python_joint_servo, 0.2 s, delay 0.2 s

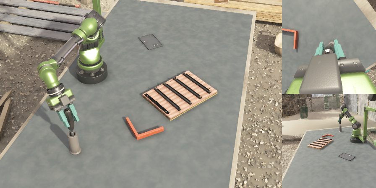R joints 46 41 -59 84 41 85 -111, 149 -518 192, 43 -24 -87, -50 -87 -1, 34. Camera 716 -1380 1203, -23 71 -66, 96 29 -2
arm.servo_j([0.801, 0.717, -1.026, 1.464, 0.720, 1.477, -1.939])
arm.gripper.move(0.034)

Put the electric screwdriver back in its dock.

arm.servo_j([0.806, 0.722, -1.018, 1.475, 0.733, 1.465, -1.950])
arm.gripper.move(0.000)
